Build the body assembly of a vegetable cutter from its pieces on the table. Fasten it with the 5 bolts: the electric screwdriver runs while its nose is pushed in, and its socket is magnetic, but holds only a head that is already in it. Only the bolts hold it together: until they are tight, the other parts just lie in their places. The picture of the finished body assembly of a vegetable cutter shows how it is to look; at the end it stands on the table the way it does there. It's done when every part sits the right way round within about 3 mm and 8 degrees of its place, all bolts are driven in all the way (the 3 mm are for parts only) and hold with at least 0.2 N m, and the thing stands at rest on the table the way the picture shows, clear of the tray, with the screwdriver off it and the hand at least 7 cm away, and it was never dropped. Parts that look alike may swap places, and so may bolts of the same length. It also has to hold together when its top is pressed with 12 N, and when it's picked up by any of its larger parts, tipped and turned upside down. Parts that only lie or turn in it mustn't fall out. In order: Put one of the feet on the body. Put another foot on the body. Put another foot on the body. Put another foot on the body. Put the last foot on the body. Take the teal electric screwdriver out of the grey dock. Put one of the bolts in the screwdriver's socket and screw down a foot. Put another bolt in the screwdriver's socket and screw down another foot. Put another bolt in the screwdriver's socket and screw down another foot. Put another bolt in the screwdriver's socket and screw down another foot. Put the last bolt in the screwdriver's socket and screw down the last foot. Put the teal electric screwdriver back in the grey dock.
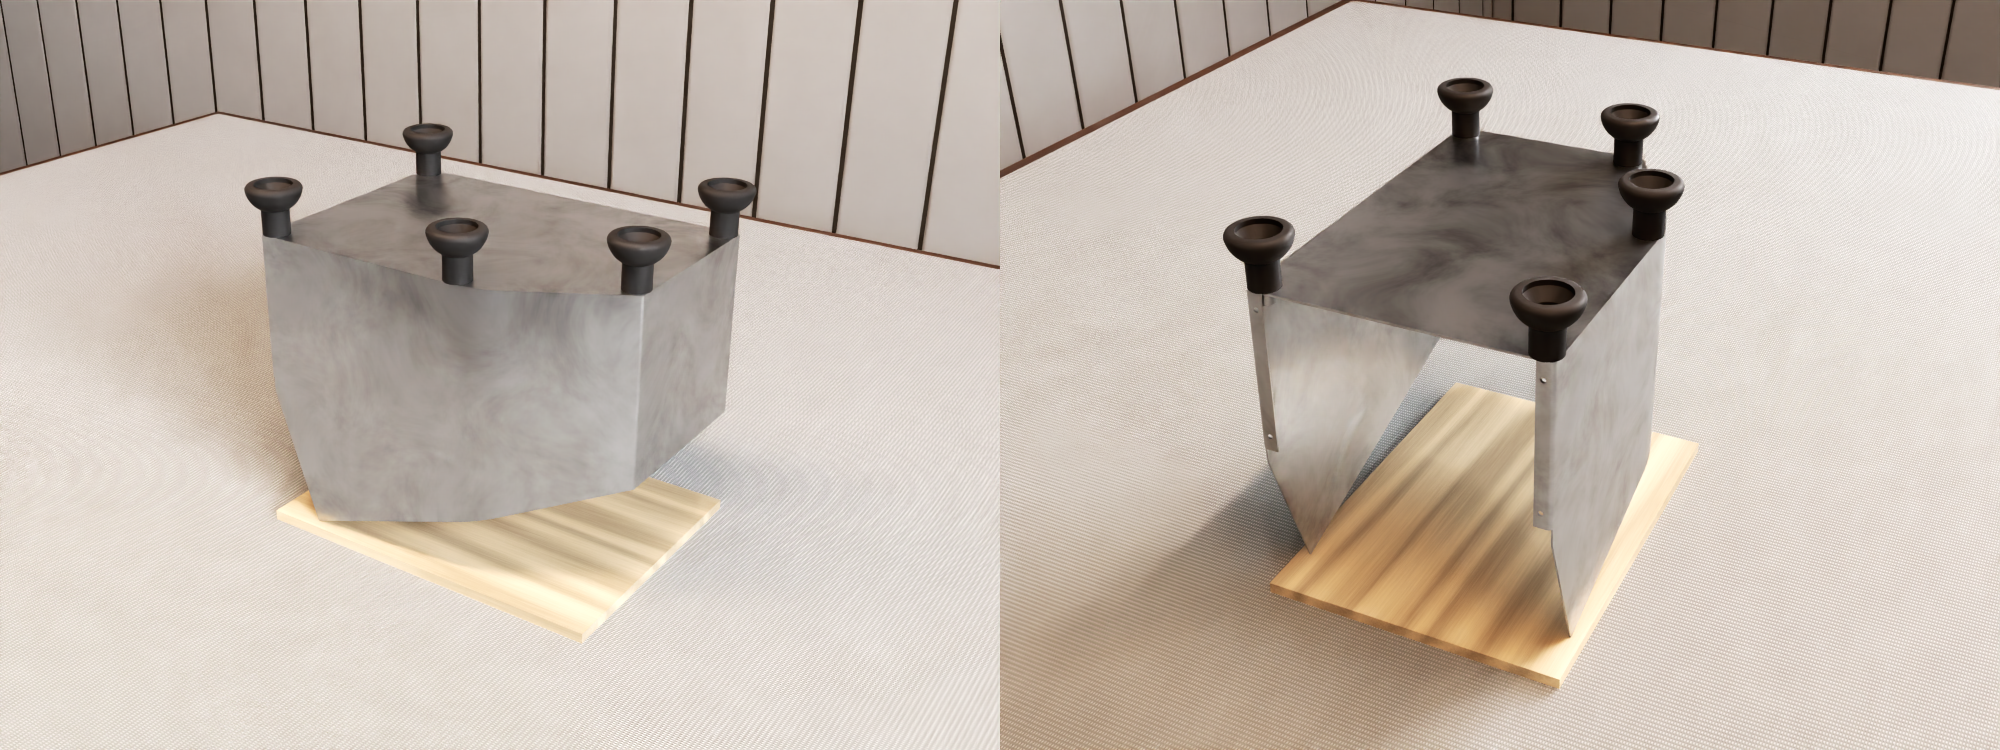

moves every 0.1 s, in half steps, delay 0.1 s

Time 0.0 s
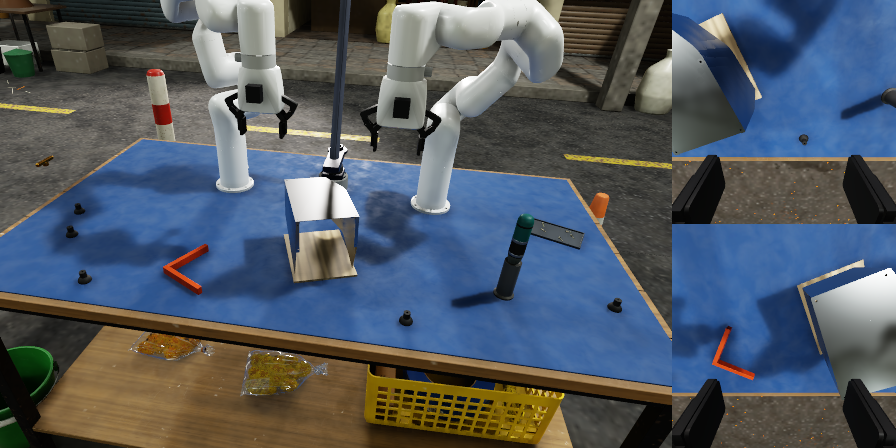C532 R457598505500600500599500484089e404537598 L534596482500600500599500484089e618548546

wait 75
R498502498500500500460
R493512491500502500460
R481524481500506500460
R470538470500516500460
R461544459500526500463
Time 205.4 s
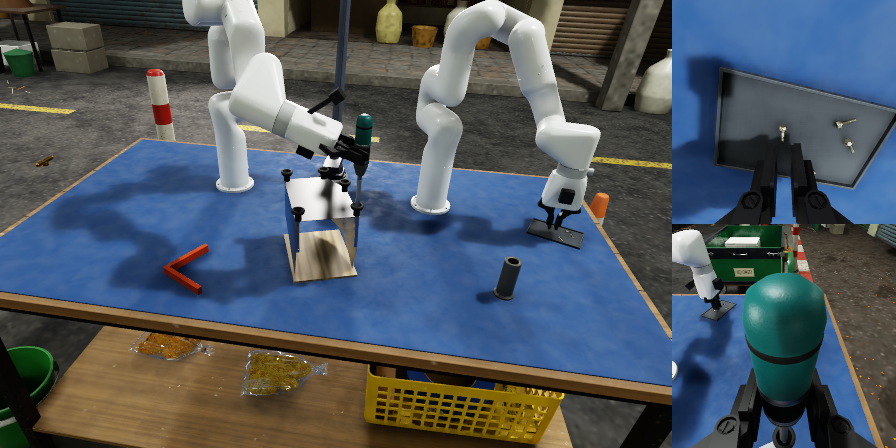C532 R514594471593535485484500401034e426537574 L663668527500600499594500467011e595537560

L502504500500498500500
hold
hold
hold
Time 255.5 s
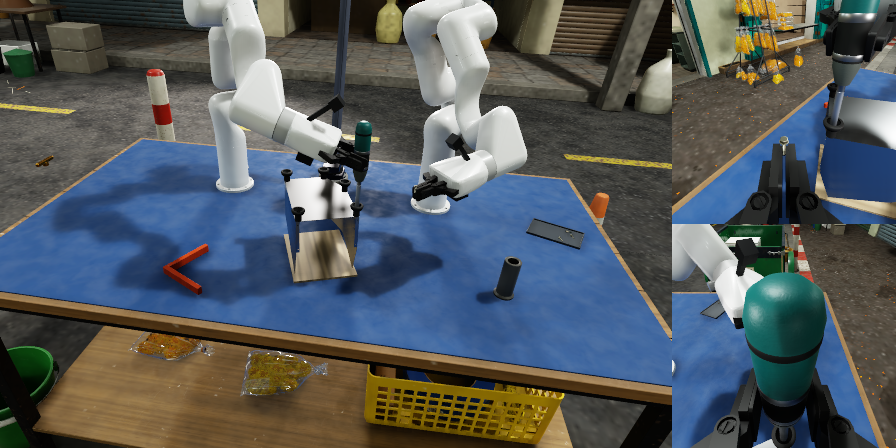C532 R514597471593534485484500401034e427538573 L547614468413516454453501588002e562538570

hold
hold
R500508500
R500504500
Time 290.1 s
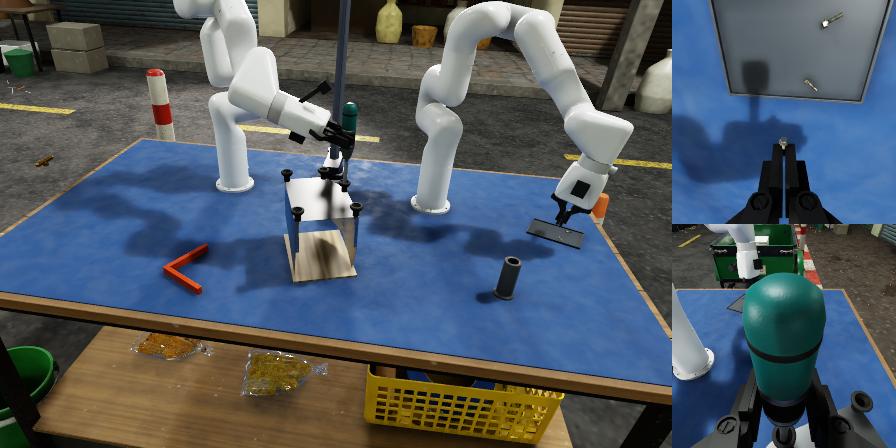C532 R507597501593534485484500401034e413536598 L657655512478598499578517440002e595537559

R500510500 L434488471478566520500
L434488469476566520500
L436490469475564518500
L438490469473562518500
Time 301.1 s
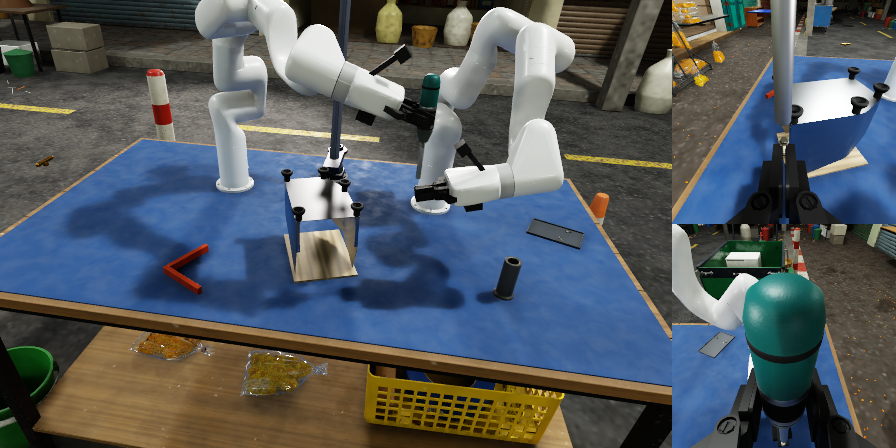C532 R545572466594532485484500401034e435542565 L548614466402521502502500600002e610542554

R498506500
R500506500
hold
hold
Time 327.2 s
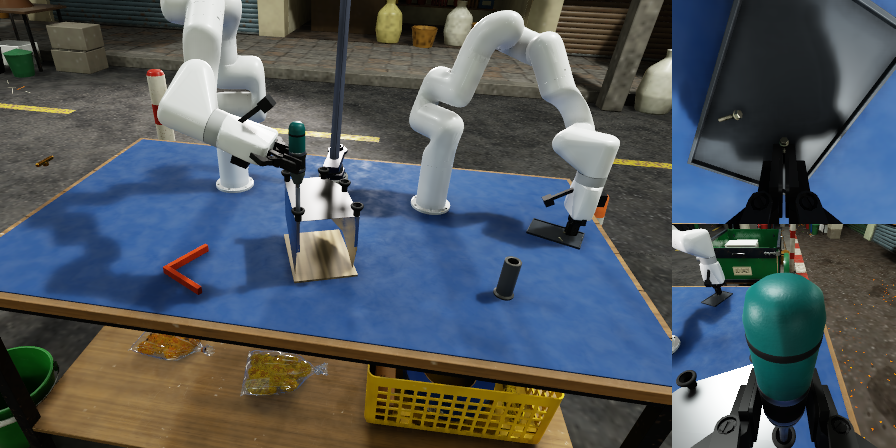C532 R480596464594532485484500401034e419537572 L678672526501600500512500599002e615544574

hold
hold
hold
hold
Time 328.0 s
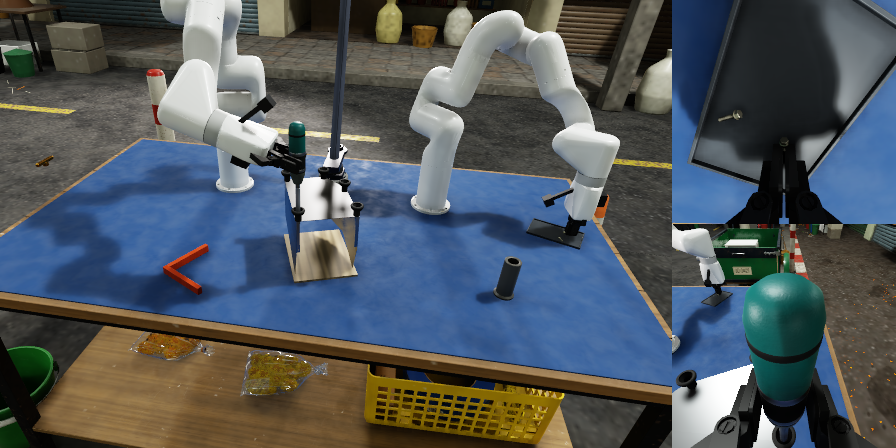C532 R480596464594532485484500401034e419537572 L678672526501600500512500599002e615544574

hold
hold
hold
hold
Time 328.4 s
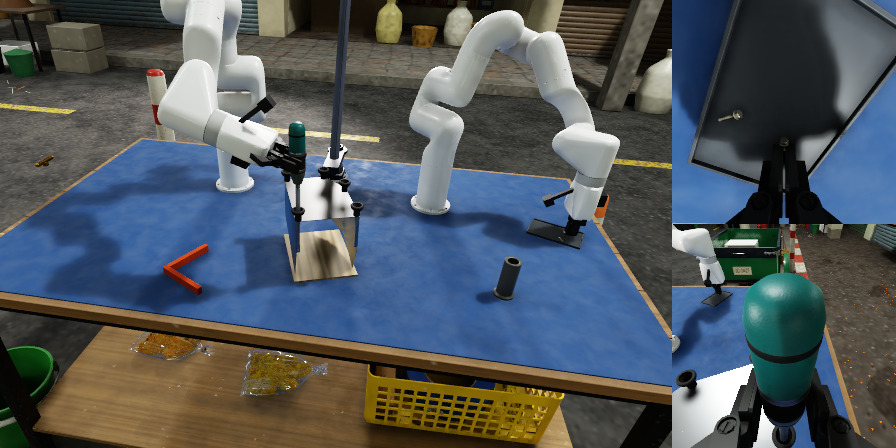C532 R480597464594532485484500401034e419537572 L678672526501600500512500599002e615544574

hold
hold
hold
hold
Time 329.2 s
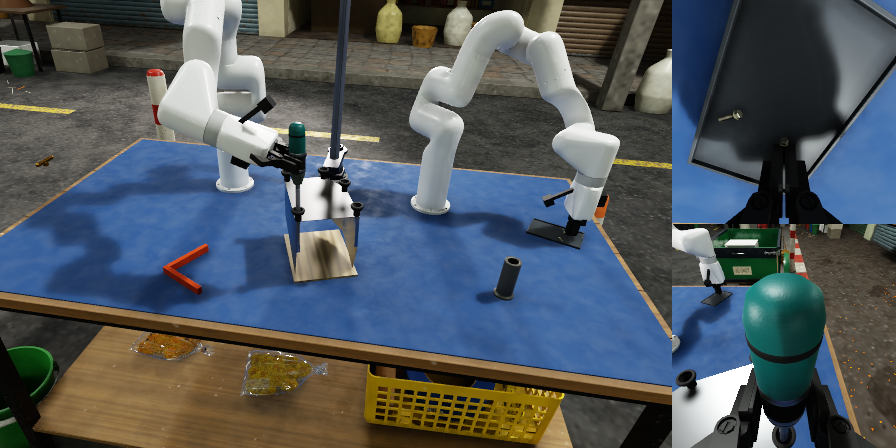C532 R480597464594532485484500401034e419537572 L678672526501600500512500599002e615544574

R500510498 L494468496502500502500e469484486
L481450487504502506500
R500510500 L458446475505502512500
L435446463508504521500
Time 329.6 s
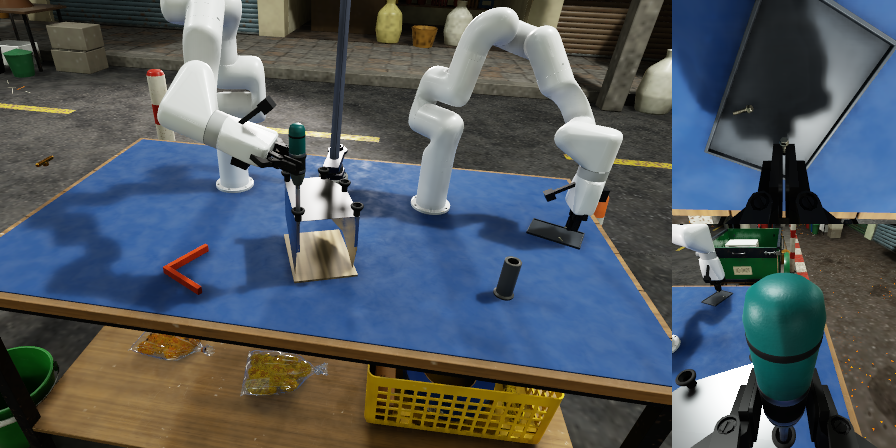C532 R480597464594532485484501401034e419538572 L676666525499600501512499599002e609541572

L419450454512508529500
L414454449512508531500
L411460451512506529500e484496477
L409462451510506529500
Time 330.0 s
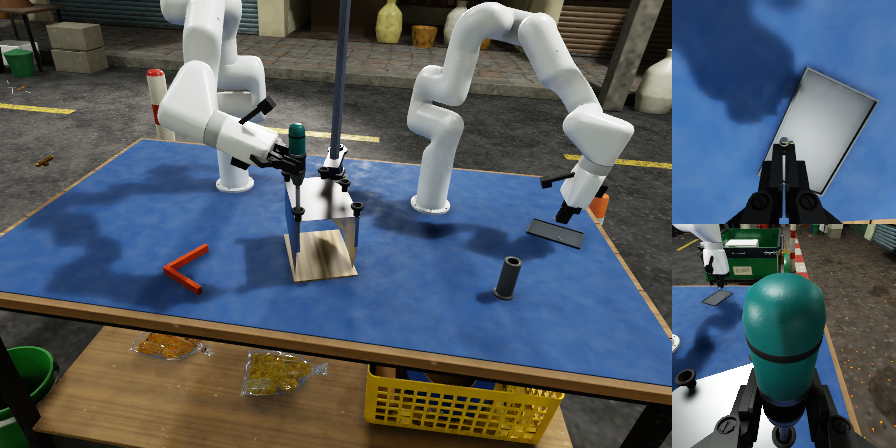C532 R480597464594532485484500401034e419538572 L660655516482598509517494598002e600538565

L409462451510506529500
R500508500 L409464453510506529500
L403466451510506529500e532508504
L406466449510506529500
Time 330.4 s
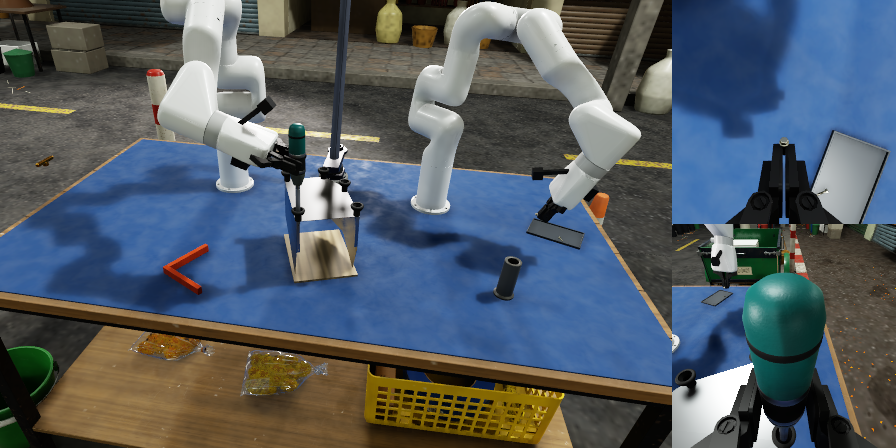C532 R480597464594532485484500401034e419538572 L640648505464592517523491597002e600538563

L408466449510506529500
R500508500 L409466451510504529500e550520496
L409468451508504527500
L407468451508504529500
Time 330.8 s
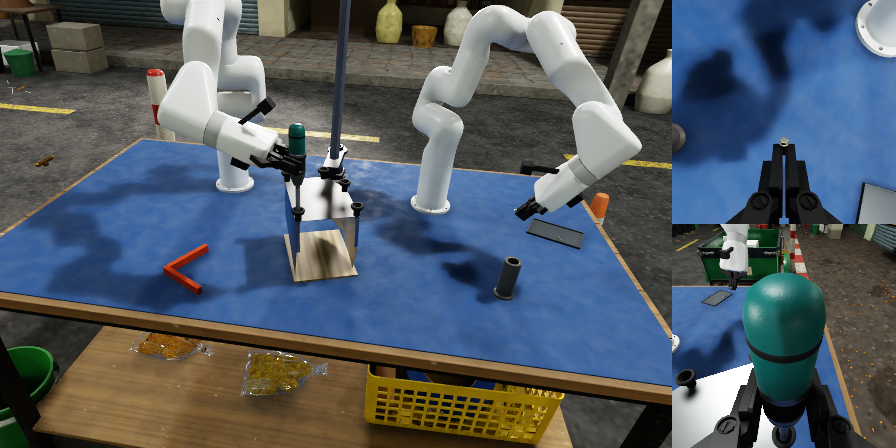C532 R480597464594532485484500401034e419538572 L620640494447581525529490595002e609541562

L405468453508504529500e550526478
R500510498 L405468453506504529500
L407468453506504529500
L407468455508504529500e539532463
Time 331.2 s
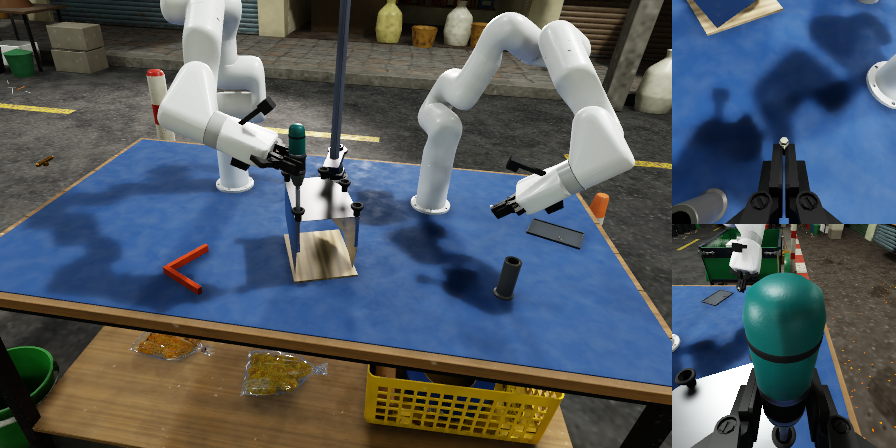C532 R480597464594532486485500401034e419538571 L599633483433567531534491594002e619546558

R500508500 L405468457506504527500
L405468457506502529500
R500510502 L411468459506502529500e525534456
L409466459506502529500
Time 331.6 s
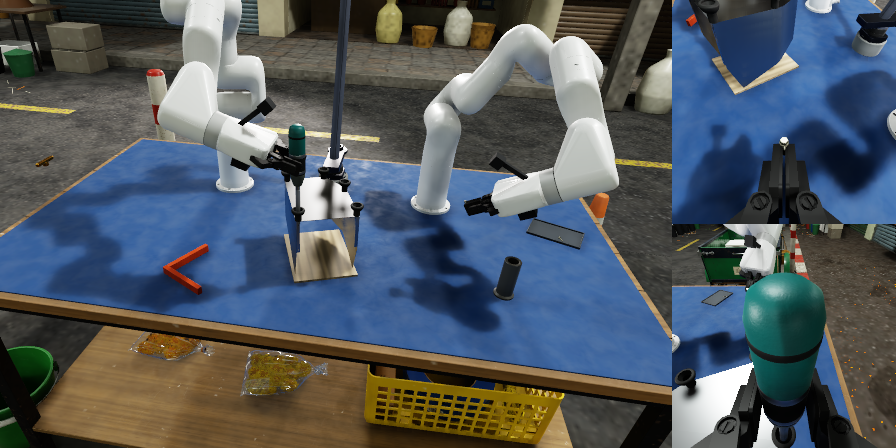C532 R480598464594532485484500401034e419538571 L579626474421550536539494592002e627554549

L407466463506502529500
L416468470506500529500e513532459
R500508500 L423470478504500524500
R500504500 L445476486501498514500
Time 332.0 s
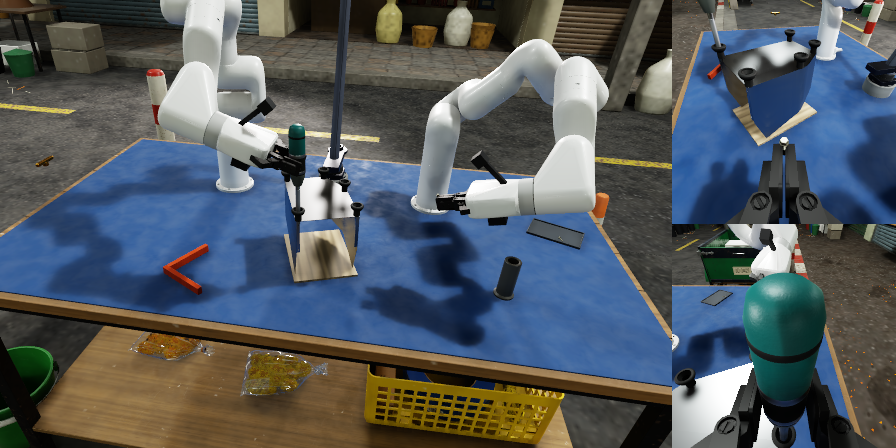C532 R480598464594532485484500401034e419538572 L559619466414530540542498591002e630561538

R500500500 L462486493501498508500
R500498502 L476490500
R500498502 L484494505
R500500500 L494496504
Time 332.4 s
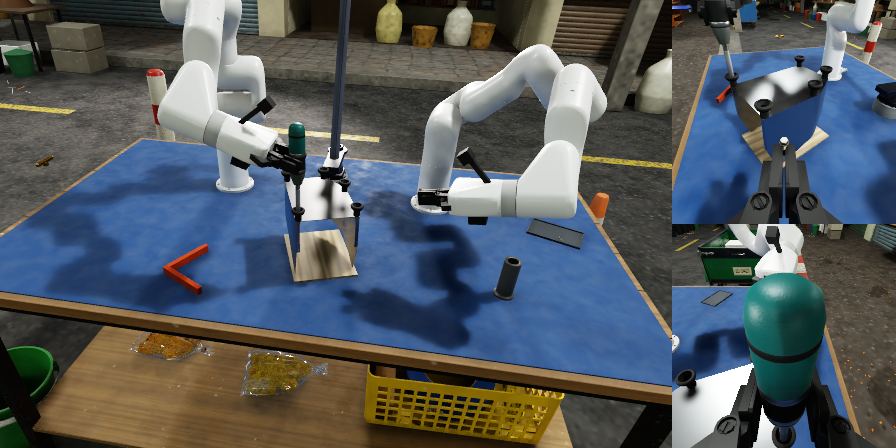C532 R480597464594532485484500401034e419537572 L549615464412523541542499591002e631563535

L496498504
L496498502
L498498502
hold
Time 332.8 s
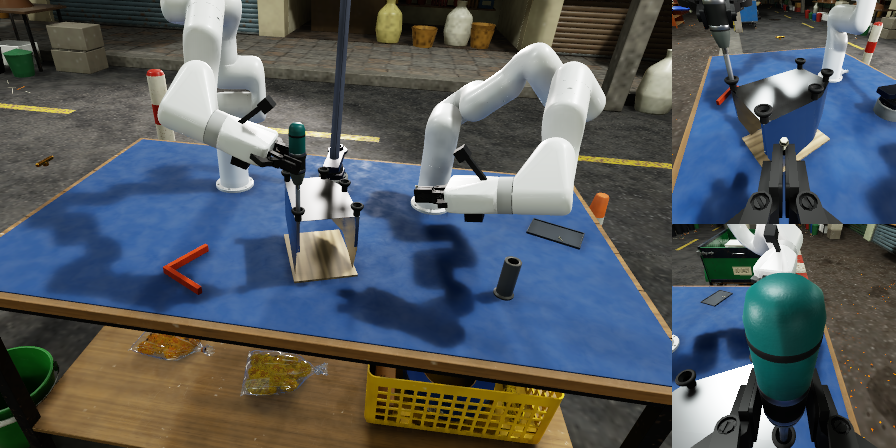C532 R480597464594532485484500401034e419537572 L548614465411523540541500591002e630562536

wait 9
R500496500
R500492500
R500486500
R498480500
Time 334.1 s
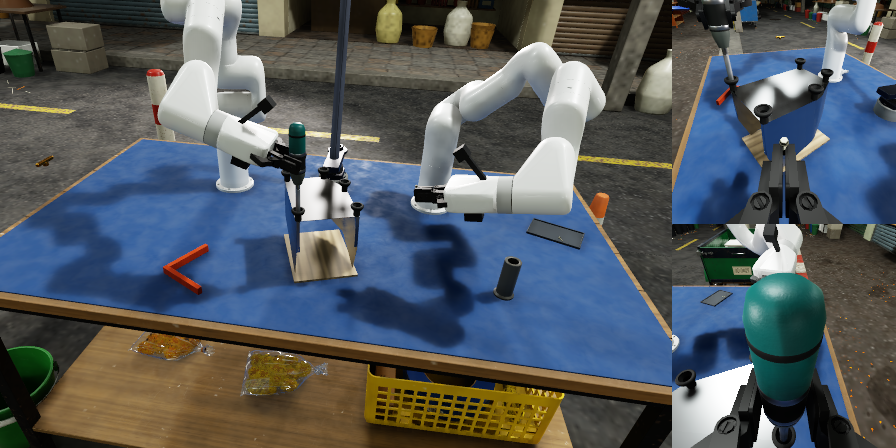C532 R480597464593532485484500401034e419537572 L548614465411523540541500591002e630562536

R500476500
R498484500
R500484500
R500478500
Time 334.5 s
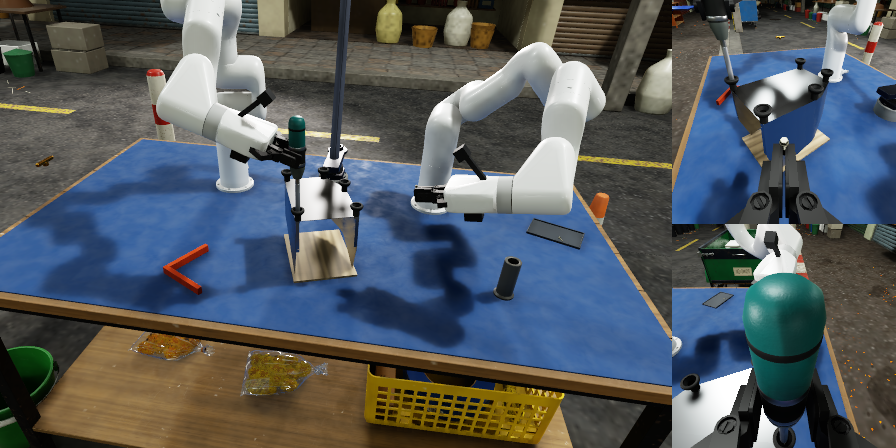C532 R480593464593532485484500401034e419537573 L548614465411523540541500591002e630562536

R504470500
R512462499
R528456500
R546454503
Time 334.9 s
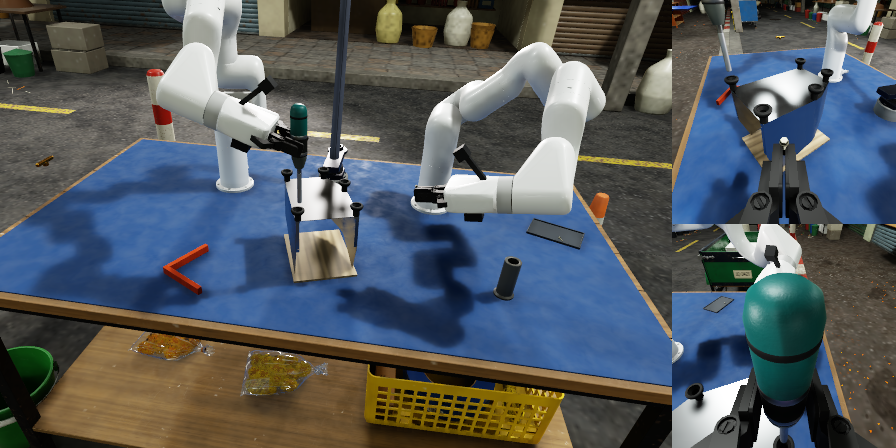C532 R482586464593532485484500401034e419537575 L548614465411523540541500591002e630562536

R562454503
R576454502
R584462502
R594466505
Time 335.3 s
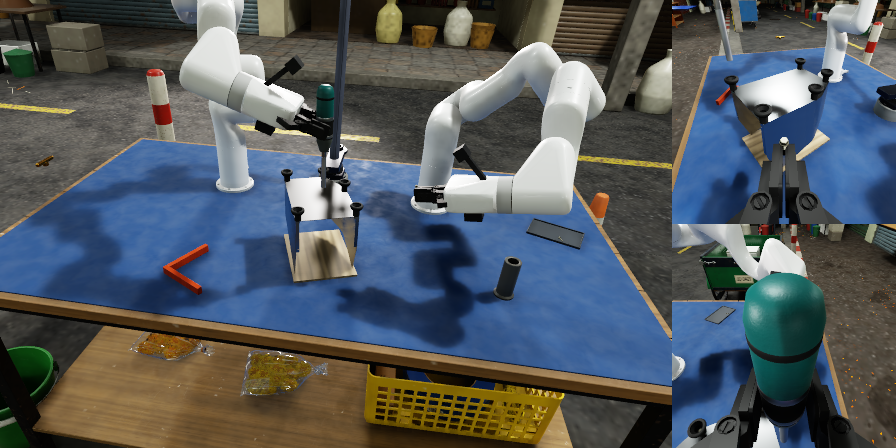C532 R496577464593532485484500401034e420537576 L548614465411523540541500591002e630562536

R600468505
R602470504
R604476504
R604482508
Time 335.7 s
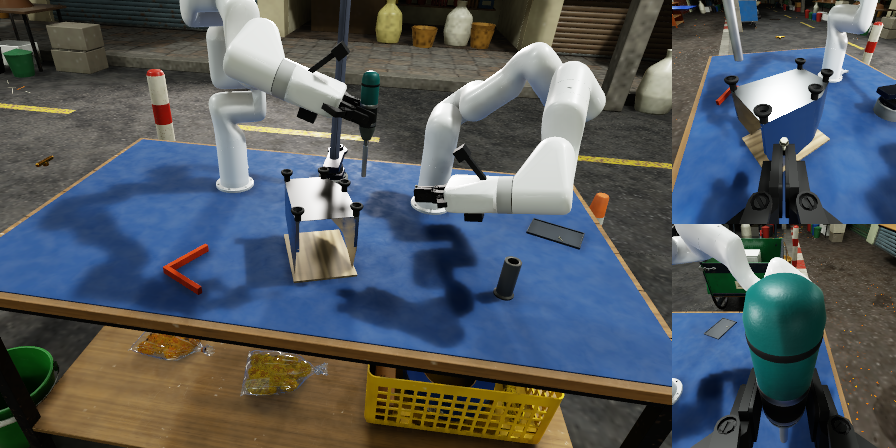C532 R518570465593532486485500401034e424538573 L548614465411523540541500591002e630562536

R598492507
R592502505
R574514506
R548520504
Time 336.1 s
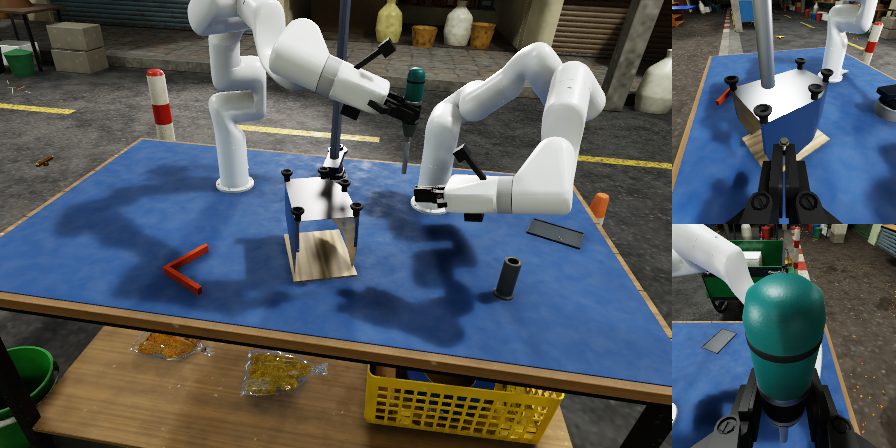C532 R539569467594532486485500401034e430540567 L548614465411523540541500591002e630562536

R526518500
R512518499
R506514498
R500508498
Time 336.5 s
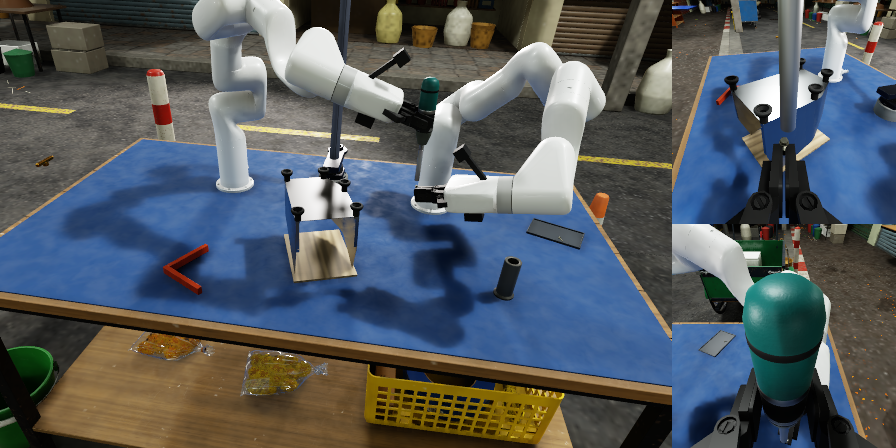C532 R544573467594532485484500401034e434542564 L548614465411523540541500591002e630562536

R500506500
R498504500
R498504500
hold
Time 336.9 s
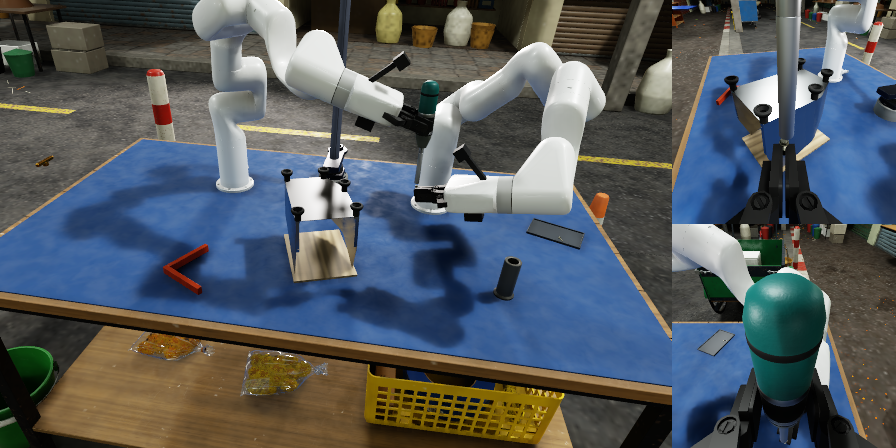C532 R544575467594532485484500401034e434542563 L548614465411523540541500591002e630562536

hold
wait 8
R500502500
R500504500
R500506500
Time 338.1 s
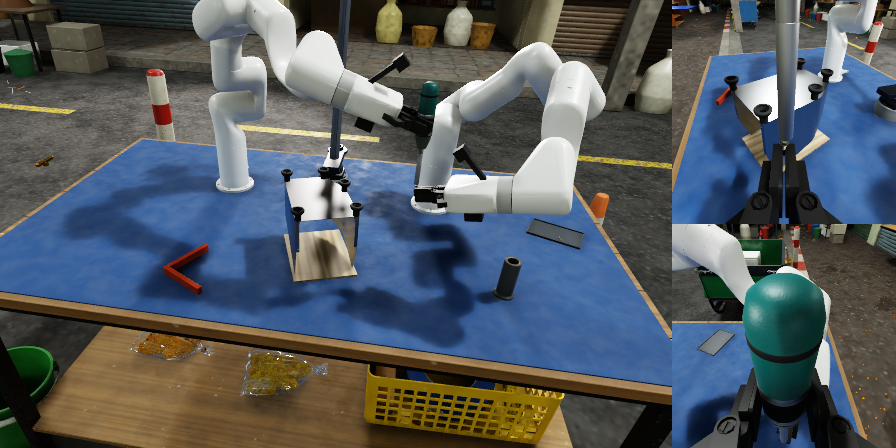C532 R544575467593532485484500401034e434542563 L548614465411523540541500591002e630562536

hold
R500504500
R502504500
R500504500
R498504502 L498496500
R496502500
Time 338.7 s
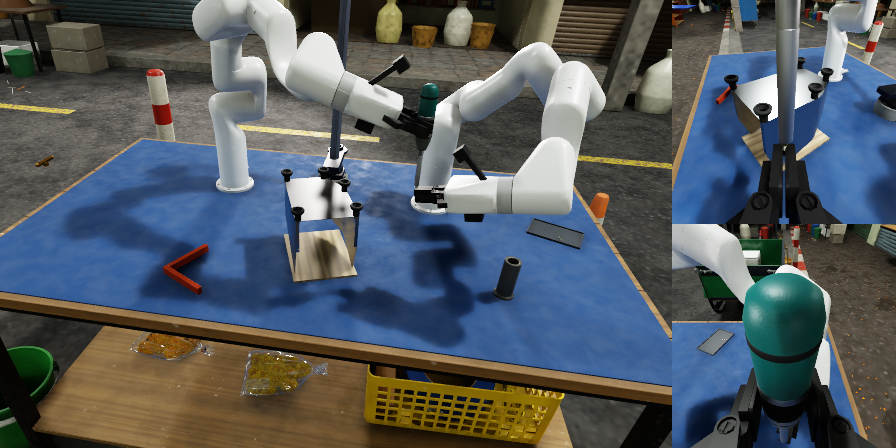C532 R544576467594532485484500401034e434542563 L548614465411524540541500591002e630562536

R498502498
R502504496
R504502496
R502502498 L500498500
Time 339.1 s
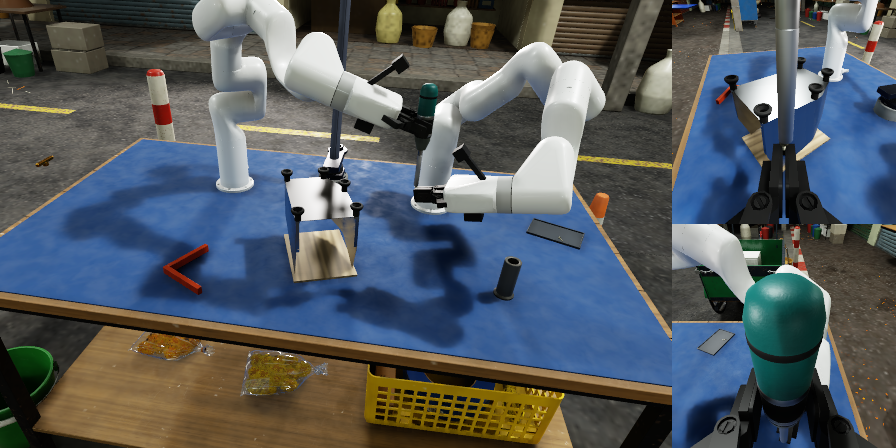C532 R544576467594532485484500401034e434542563 L548614465412524540541500591002e630562536

R498502502
hold
hold
hold
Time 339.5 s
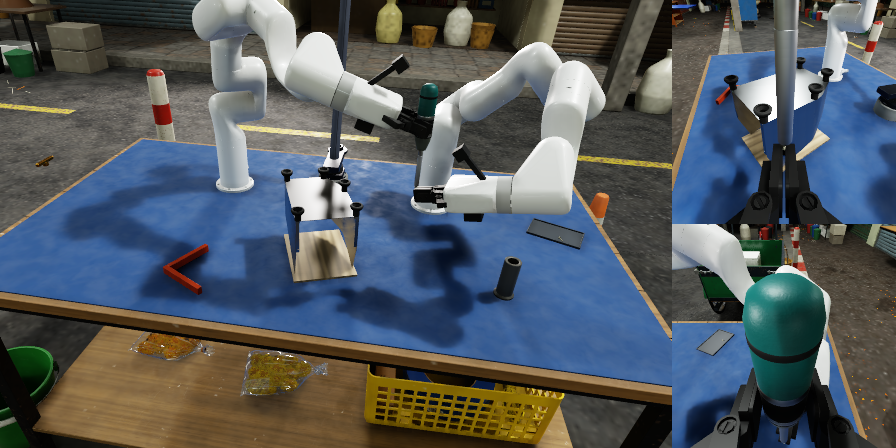C532 R544576467594532485484500401034e434542563 L548614465412524540541500591002e630562536

hold
hold
R500500500
hold
hold
R500498500
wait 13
L500500500500496500500
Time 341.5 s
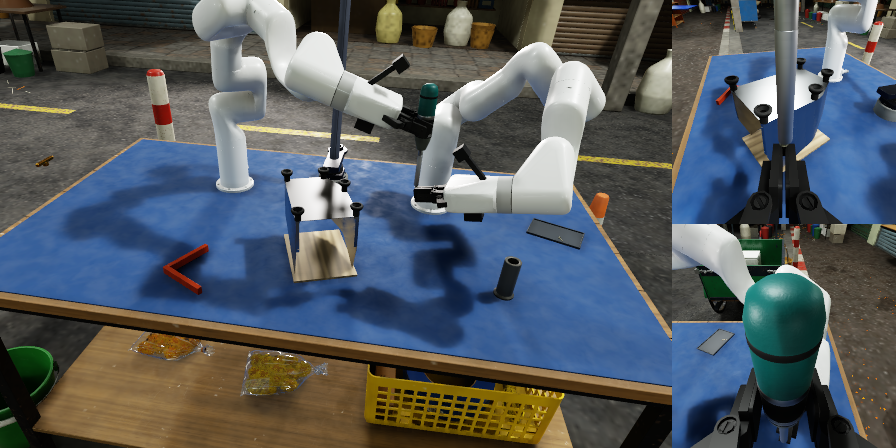C532 R544576467594532485484500401034e434542563 L548614465411523540541500591002e630562536

R500500500 L502500500500488500500
L502498502500480500500e493474538
L504498504500478500500
R500500500 L502498504500480500500
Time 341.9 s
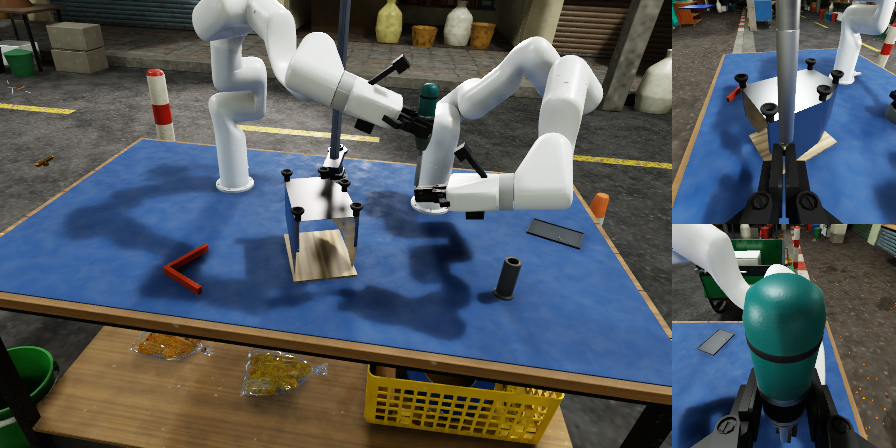C532 R544576467594532485484500401034e434542563 L548614465408524531532500595002e630559540

L500500504500480500500
L498500504500478500500
L498500502500478502500
L502500500500480500500
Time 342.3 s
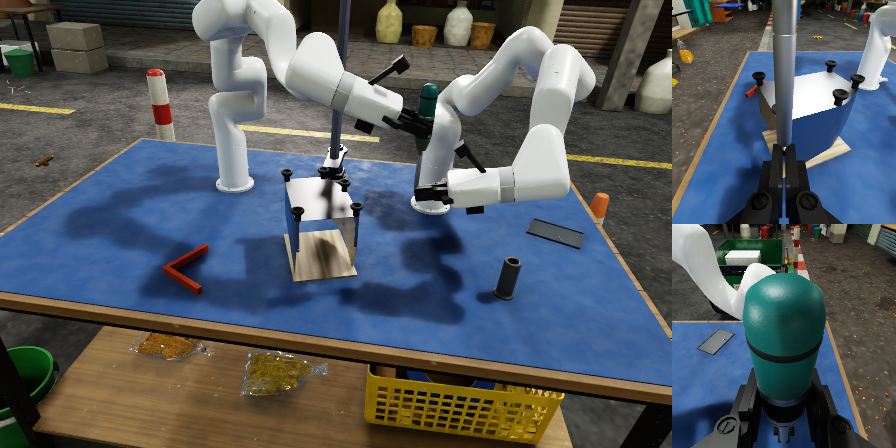C532 R544576467593532485484500401034e434542563 L548614466404524516516499599002e628554550

R500496502 L502498500500480500500
R500498502 L502500502500478500500
L502500504500478500500
L502500504500480500500e485486541
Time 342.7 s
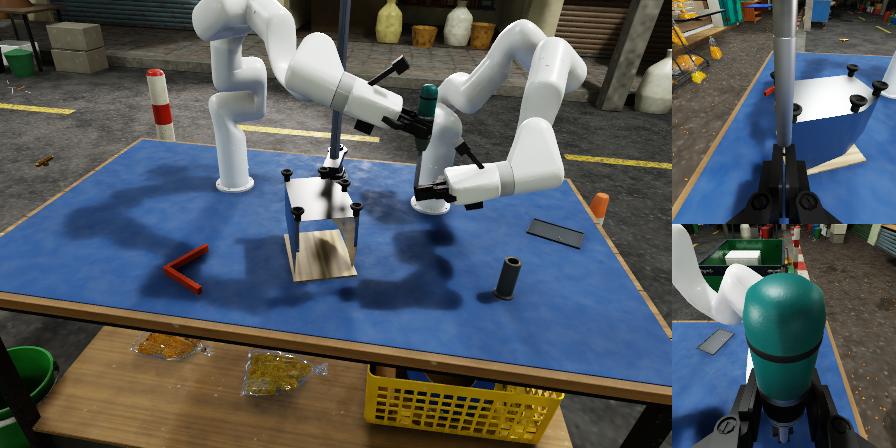C532 R544576467594532485484500401034e434542563 L548614467403524500500499600002e626551558

R500500500 L500500504500480500500
R500502500 L500500502500480500500
L500500502500480500500
L502498500500484500500
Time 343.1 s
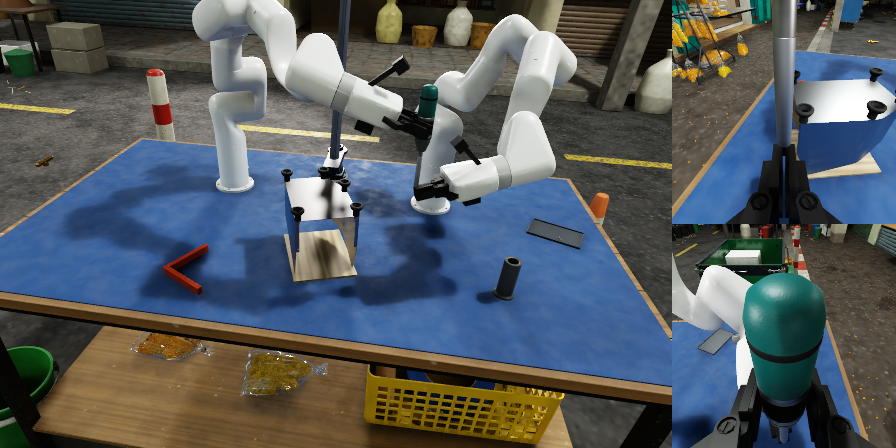C532 R544576467594532485484500401034e434542563 L548614467404524486485500599002e624549567

L502500500
R500502500
hold
hold
hold
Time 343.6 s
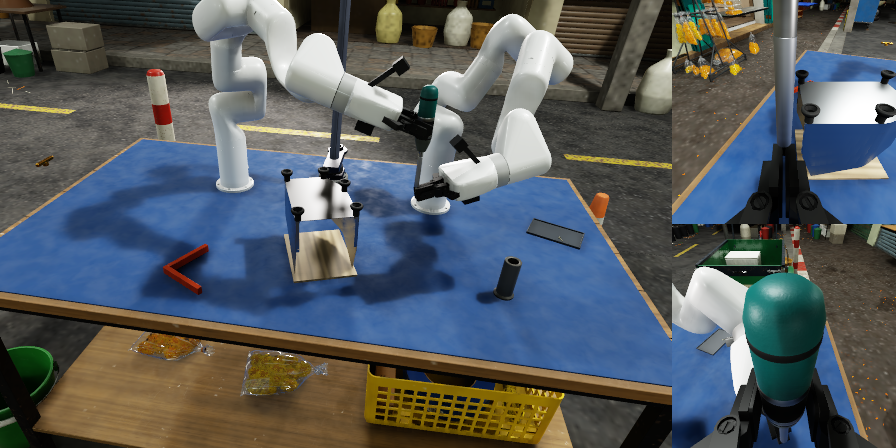C532 R544577467594532485484500401034e434542563 L548614467405524481480499598002e623549571

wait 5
L500498500
hold
hold
hold
hold
R500500500
hold
hold
hold
L500500500500500502514
L500500500500500502505
hold
R500496500
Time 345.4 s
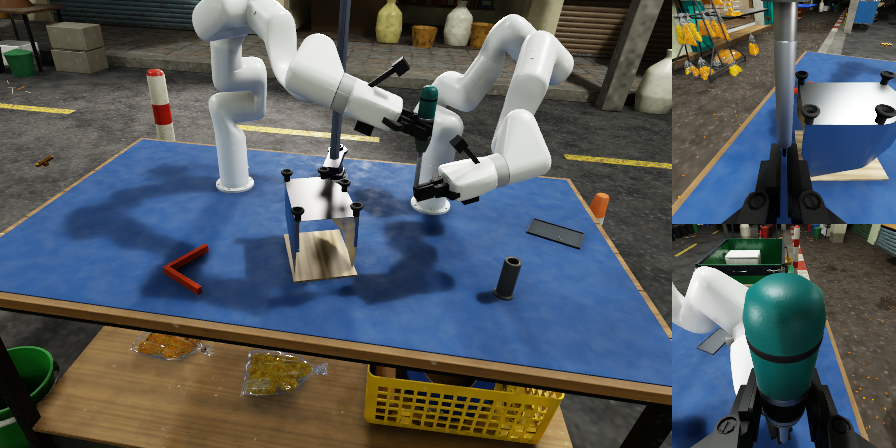C532 R544577467593532485484500401034e434542563 L548614467405524481480500598010e624549571

hold
hold
hold
L500500500
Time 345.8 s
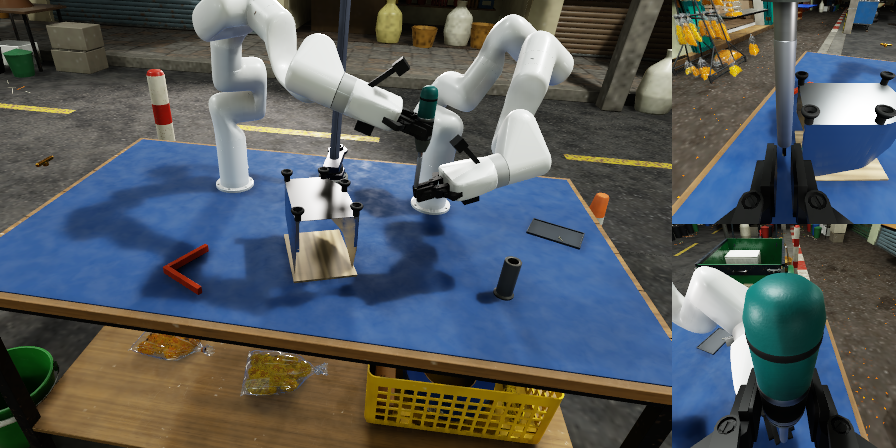C532 R544577467593532485484500401034e434542563 L548614467405523481480499598011e624549571

L502500500
L504500502
L508502503
R500496500 L510502503
R500494500 L510502503
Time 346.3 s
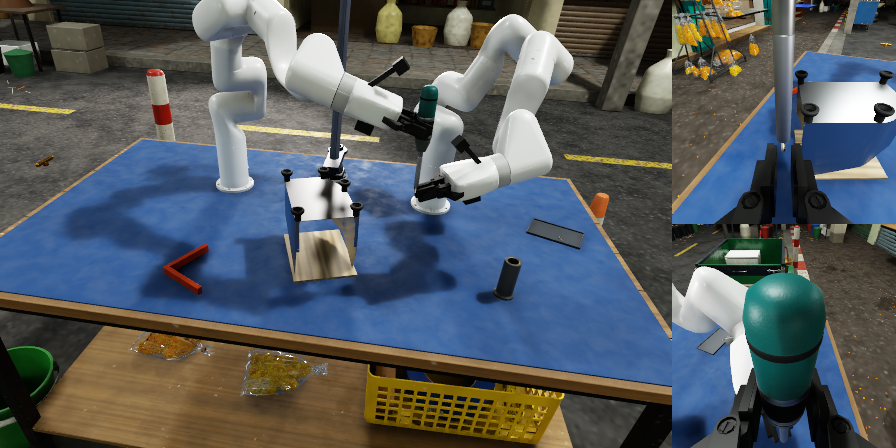C532 R544577467593532485484500401034e434542563 L549614468405523481480499598011e624549571

L510502503
L508502503
hold
hold
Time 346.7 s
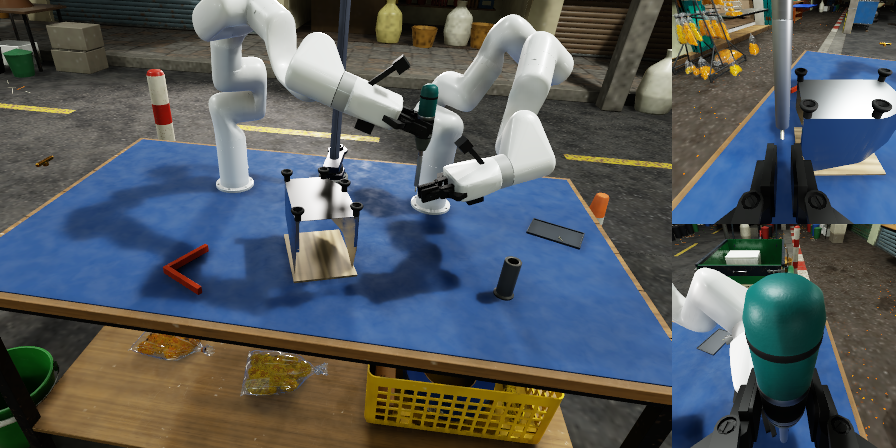C532 R544576467594532485484500401034e434542563 L551615468405523481480499598011e624550572

hold
hold
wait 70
R500494500 L506502500
R498486502 L520504503
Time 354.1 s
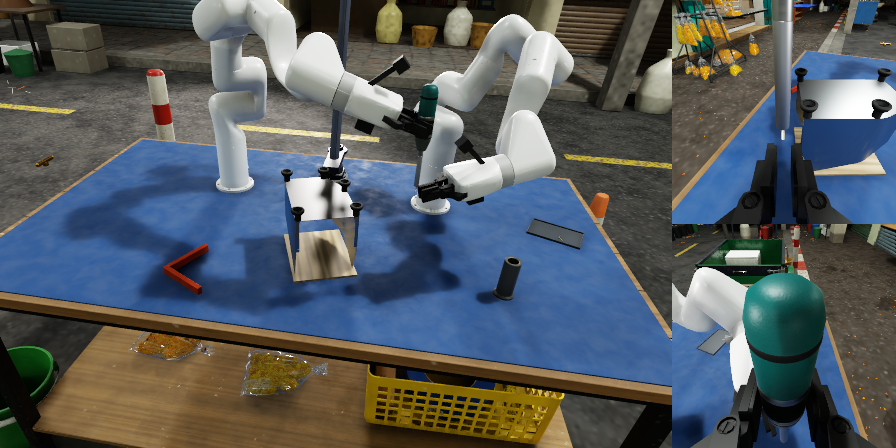C532 R544576467593532485484500401034e434542563 L551615468405523481480499598011e624550572

R494476506 L540508501506498496500
R485470513 L558512498517496493500
R472472524 L573516493527492490500
R459474539 L583518488535490487500
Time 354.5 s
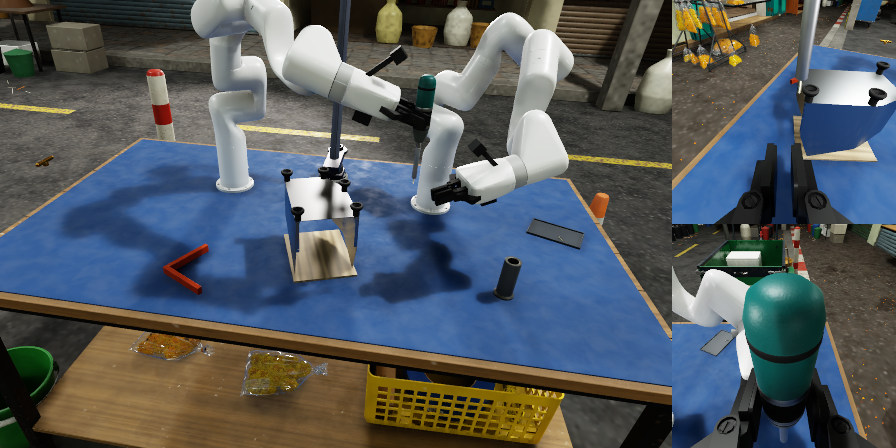C532 R542571469594532485484500401034e433541565 L561617468406528480477492597011e622549573

R452482547 L581520486539488485500
R450490548 L586520482539486483500
R446496548 L586520482539484483500
R446500550 L583520486537482483500
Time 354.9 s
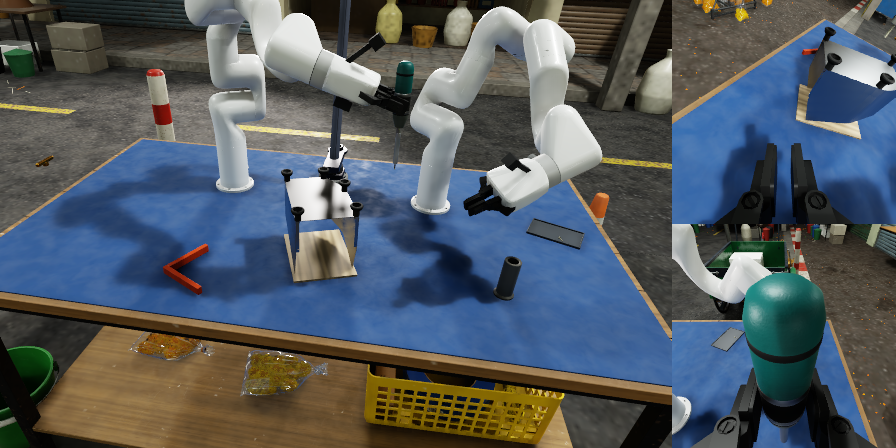C532 R532568479594532485484500401034e426537577 L580621465412544481465468588011e614544569

R448504554 L587522488537480483500
R450508554 L589520493535480483500
R450510552 L590516501535478483500e492498477
R452512553 L588516507533476482500
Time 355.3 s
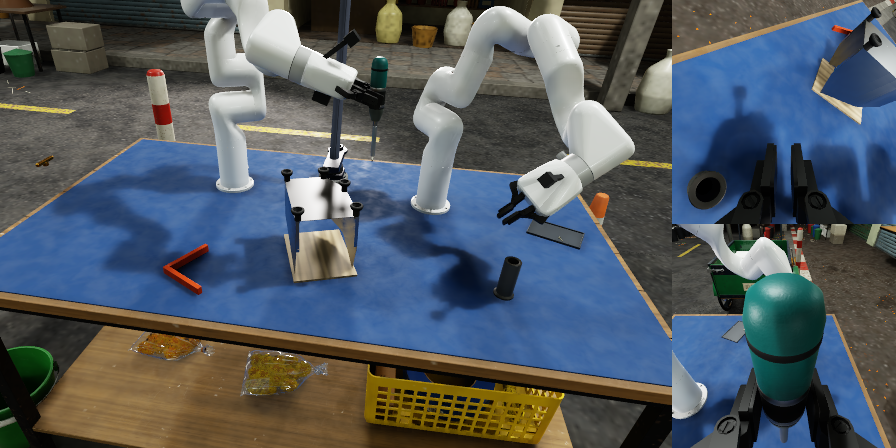C532 R520569491593532484484500401034e419535592 L599626463422560483448451570011e611542563

R450514554e481508569 L587518513533476482500
R448516552 L587520519531474482500
R448520554 L587520523530472480500
R448522552 L584522528530472480500e488496493
